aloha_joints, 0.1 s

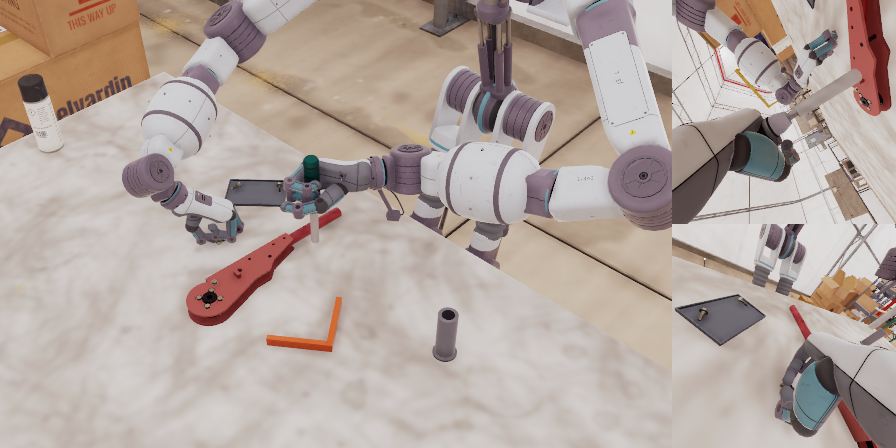R joints 58 36 -62 69 -87 92 66, 619 -236 759, 0 0 -100, -75 66 1, 0, tips 25 47 131, 27 70 133, 9 54 86. L joints 68 50 -96 124 -53 -49 23, 629 36 1034, 100 6 1, -6 100 -8, 0, tips 47 -77 128, 30 -52 80, 7 -50 80. Torso joints 546. Base. Camera 1337 900 1970, -52 -54 -66, -70 71 -3
[1.182, 0.867, -1.680, 2.164, -0.926, -0.853, 0.409, 0.00, 0.047, -0.077, 0.128, 0.030, -0.052, 0.080, 0.007, -0.050, 0.080, 1.020, 0.632, -1.077, 1.207, -1.524, 1.614, 1.150, 0.00, 0.025, 0.047, 0.131, 0.027, 0.070, 0.133, 0.009, 0.054, 0.086, 0.546, 0.000, 0.000, 0.000]

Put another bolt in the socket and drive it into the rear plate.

[1.184, 0.868, -1.680, 2.166, -0.917, -0.851, 0.407, 0.00, 0.046, -0.080, 0.126, 0.031, -0.059, 0.073, 0.007, -0.050, 0.079, 1.019, 0.630, -1.077, 1.204, -1.525, 1.613, 1.148, 0.00, 0.025, 0.048, 0.131, 0.027, 0.069, 0.133, 0.009, 0.054, 0.082, 0.546, 0.000, 0.000, 0.000]
